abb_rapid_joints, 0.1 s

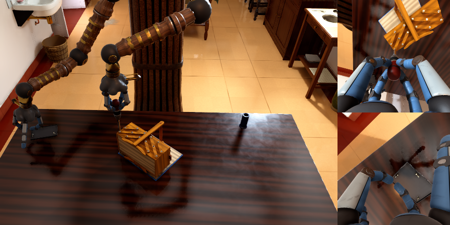R joints 76 31 -52 79 14 -91 -125, 555 -727 815, 3 -20 -98, -17 96 -20, 10, tips 0 -15 163, 143 0 160, 0 15 163, -146 0 158. L joints -1 101 -113 76 109 -70 -48, 675 -180 1105, -4 -3 -100, 49 87 -4, 28, tips 0 23 177, 22 0 177, 0 -24 178, -24 0 178. Torso joints 467. Base. Camera 1720 48 1982, -75 2 -66, 1 100 2
T_ROB_R: MoveAbsJ [76.0,31.0,-51.9,78.6,14.3,-91.3,-125.4], vmax, fine, tool0;
T_ROB_R: g_MoveTo 9.9;
T_ROB_R: Set_thumb [0.0,-14.7,162.6];
T_ROB_R: Set_index [143.5,-0.1,159.9];
T_ROB_R: Set_middle [-0.1,14.8,162.7];
T_ROB_R: Set_ring [-145.6,0.1,157.6];
T_ROB_L: MoveAbsJ [-0.9,100.8,-112.6,76.4,109.2,-70.0,-47.8], vmax, fine, tool0;
T_ROB_L: g_MoveTo 27.8;
T_ROB_L: Set_thumb [0.0,23.2,177.5];
T_ROB_L: Set_index [22.0,-0.4,177.2];
T_ROB_L: Set_middle [0.3,-24.2,178.1];
T_ROB_L: Set_ring [-24.0,-0.1,177.8];
Set_torso [467.5];
Set_base [0.0,0.0,0.0];

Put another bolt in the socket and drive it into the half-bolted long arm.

T_ROB_R: MoveAbsJ [76.0,30.9,-51.9,78.5,14.2,-91.1,-125.4], vmax, fine, tool0;
T_ROB_R: g_MoveTo 9.7;
T_ROB_R: Set_thumb [0.0,-15.1,162.6];
T_ROB_R: Set_index [145.5,-0.1,157.9];
T_ROB_R: Set_middle [-0.1,13.8,162.7];
T_ROB_R: Set_ring [-145.7,0.1,157.5];
T_ROB_L: MoveAbsJ [-0.9,100.9,-112.6,76.4,109.2,-70.0,-47.8], vmax, fine, tool0;
T_ROB_L: g_MoveTo 12.6;
T_ROB_L: Set_thumb [2.0,-4.6,158.7];
T_ROB_L: Set_index [-13.9,-0.1,152.3];
T_ROB_L: Set_middle [-0.5,17.8,148.0];
T_ROB_L: Set_ring [15.1,-0.2,149.8];
Set_base [0.1,0.1,0.0];
